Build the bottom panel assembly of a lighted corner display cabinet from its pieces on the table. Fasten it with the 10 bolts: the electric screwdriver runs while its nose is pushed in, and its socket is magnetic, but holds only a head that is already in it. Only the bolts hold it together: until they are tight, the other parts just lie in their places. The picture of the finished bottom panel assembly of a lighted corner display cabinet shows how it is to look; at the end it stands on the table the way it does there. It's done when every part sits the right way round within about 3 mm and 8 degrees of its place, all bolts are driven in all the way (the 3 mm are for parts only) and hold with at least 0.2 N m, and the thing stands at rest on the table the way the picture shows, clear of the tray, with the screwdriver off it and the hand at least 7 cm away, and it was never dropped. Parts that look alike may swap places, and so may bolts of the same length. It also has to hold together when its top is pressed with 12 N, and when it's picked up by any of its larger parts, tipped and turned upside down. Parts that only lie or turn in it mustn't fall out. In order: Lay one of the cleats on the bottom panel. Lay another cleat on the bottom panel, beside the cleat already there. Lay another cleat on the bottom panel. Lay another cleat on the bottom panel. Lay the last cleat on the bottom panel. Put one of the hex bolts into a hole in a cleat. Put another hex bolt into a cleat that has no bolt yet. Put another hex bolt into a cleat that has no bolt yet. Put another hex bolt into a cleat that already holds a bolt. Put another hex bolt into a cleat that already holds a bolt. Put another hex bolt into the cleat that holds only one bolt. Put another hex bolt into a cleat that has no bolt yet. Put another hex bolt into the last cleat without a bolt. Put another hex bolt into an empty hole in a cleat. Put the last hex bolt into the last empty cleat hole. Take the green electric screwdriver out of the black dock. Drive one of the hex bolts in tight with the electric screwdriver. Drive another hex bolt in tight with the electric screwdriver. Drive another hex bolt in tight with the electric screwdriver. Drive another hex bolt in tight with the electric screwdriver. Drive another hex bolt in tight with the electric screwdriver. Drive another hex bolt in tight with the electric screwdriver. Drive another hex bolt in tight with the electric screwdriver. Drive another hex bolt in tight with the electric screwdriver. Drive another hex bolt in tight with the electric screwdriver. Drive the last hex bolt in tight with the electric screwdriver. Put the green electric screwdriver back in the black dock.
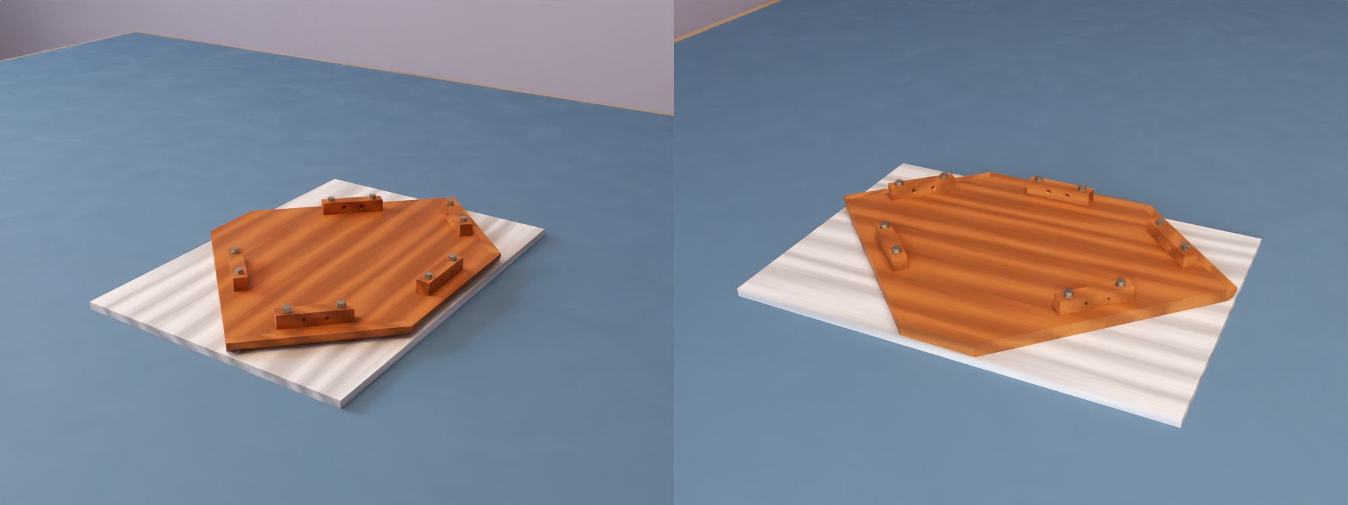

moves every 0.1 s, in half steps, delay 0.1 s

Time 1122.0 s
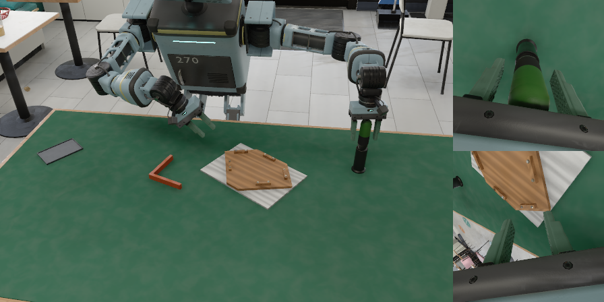C536 R479715573564577498423564503040e383684619 L610717557500599490400500500062e607669639

L501460502
L499446502
L497434503
L498432506
L501438504
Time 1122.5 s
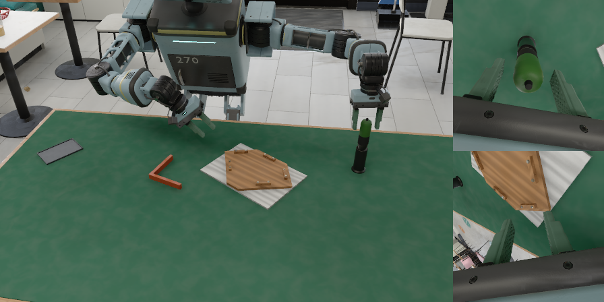C536 R479715573564577498423564503040e383684619 L610704558500599489400500500062e607667638

L501450502500502500500
L500464500
L500480500
L500492500
hold
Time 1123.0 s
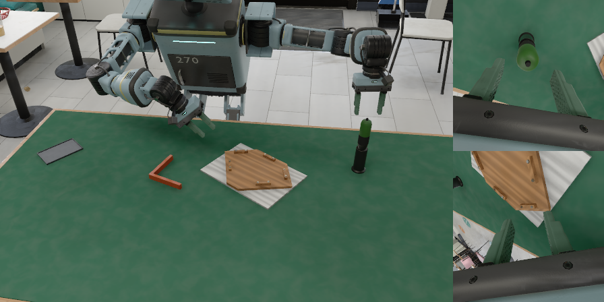C536 R479715573564577498423564503040e383684619 L610692558500599489400500500062e606665636

hold
L500500500
hold
hold
hold
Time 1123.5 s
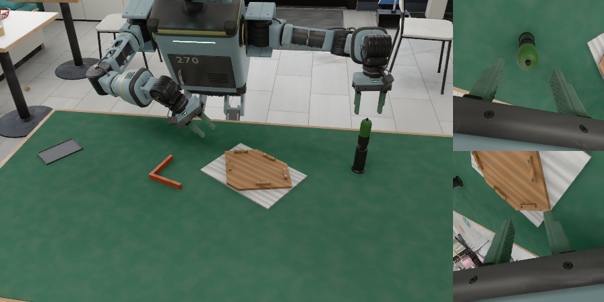C536 R479715573564577498423564503040e383684619 L610692558500599489400500500062e606665636

hold
hold
hold
hold
hold
